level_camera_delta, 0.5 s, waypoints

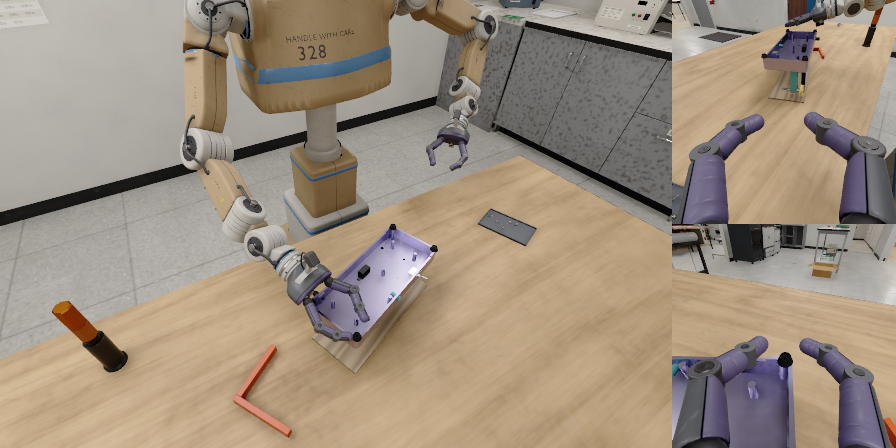R 24 543 322, 73 27 -63, -65 1 -76, 30, tips 0 -24 146, 0 23 147. L 302 526 826, -41 31 -86, -90 0 43, 39, tips 0 28 146, 0 -27 146. Base. Camera 717, -1 68 74, 100 2 0

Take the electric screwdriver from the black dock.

R500483597502510504509t500496500i500505500 L500500500500500500500t500500500i500500500 B500500500
